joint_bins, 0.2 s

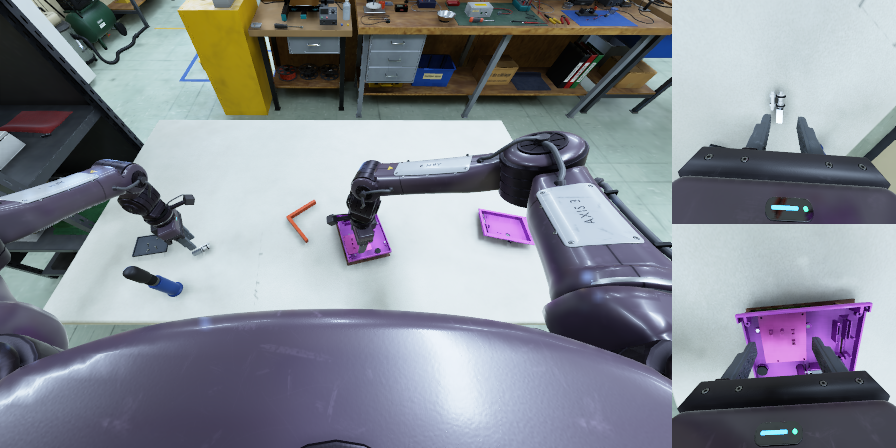R joints 80 18 -116 85 -60 -7 -127, 454 -71 70, 0 0 -100, 97 24 0, 78. L joints 74 61 -108 64 -64 13 -145, 440 483 75, -12 -10 -99, -85 -50 15, 37. Torso joints 814. Base. Head 0 60. Camera 123 3 748, 50 0 -87, 0 -100 0

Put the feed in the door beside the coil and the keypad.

133 130 131 133 123 130 131 182 128 128 128 128 128 128 128 85 128 128 128 128 128 128
